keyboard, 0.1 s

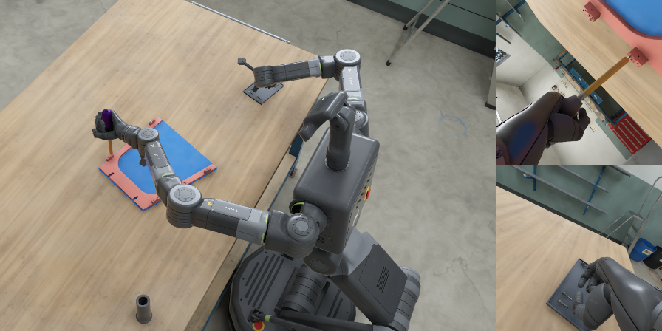R 231 1600 1558, -19 97 15, 51 -3 86, 0, tips 17 36 106, 18 58 108, 7 43 74, -10 40 66, -21 39 59. L -346 1466 1172, -99 9 -13, 11 -18 -98, 0, tips 35 -63 103, 20 -36 71, 5 -35 71, -9 -30 67, -21 -29 65. Base. Camera 1631, 10 80 59, 99 -12 0

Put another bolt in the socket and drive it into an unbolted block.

-
